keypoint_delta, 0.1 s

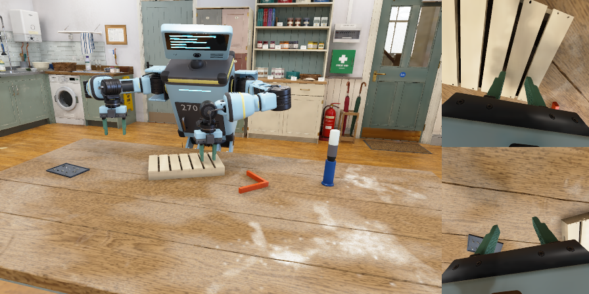R -483 361 1316, 0 100 0, 99 0 12, 70. L -47 431 1183, 0 100 2, 96 0 27, 41. Base. Camera 491, 1 31 95, 100 -2 0

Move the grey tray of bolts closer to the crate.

R483503482467500524532500478 L516489500495500512503501490 B500500500
